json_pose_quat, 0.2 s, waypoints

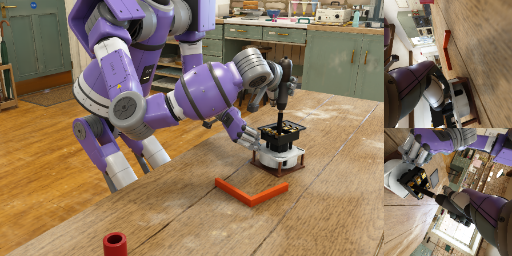R 565 0 982, 67 66 -34, -73 68 -12, 0, tips 64 96 79, 21 37 81, 5 31 69, -12 32 71. L 474 -16 815, 80 36 -48, -42 91 -1, 0, tips 17 -42 105, 20 -50 107, 6 -45 63, -10 -43 55. Base. Camera 880 -953 1254, -53 77 -36, 82 57 0
{"right": {"position": [0.565, 0.000, 0.982], "rotation": [0.542, -0.357, 0.738, 0.183], "gripper": 0.000, "thumb": [0.064, 0.096, 0.079], "index": [0.021, 0.037, 0.081], "middle": [0.005, 0.031, 0.069], "ring": [-0.012, 0.032, 0.071]}, "left": {"position": [0.474, -0.016, 0.815], "rotation": [0.498, -0.189, 0.840, 0.105], "gripper": 0.000, "thumb": [0.017, -0.042, 0.105], "index": [0.020, -0.050, 0.107], "middle": [0.006, -0.045, 0.063], "ring": [-0.010, -0.043, 0.055]}, "base": [0.000, 0.000, 0.000]}

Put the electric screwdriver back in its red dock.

{"right": {"position": [0.565, 0.001, 0.976], "rotation": [0.542, -0.355, 0.739, 0.186], "thumb": [0.064, 0.096, 0.080], "index": [0.021, 0.037, 0.080], "middle": [0.005, 0.033, 0.069], "ring": [-0.011, 0.033, 0.070]}, "left": {"position": [0.474, -0.015, 0.805], "rotation": [0.494, -0.187, 0.842, 0.110], "thumb": [0.019, -0.050, 0.101], "index": [0.022, -0.041, 0.101], "ring": [-0.010, -0.042, 0.056]}}
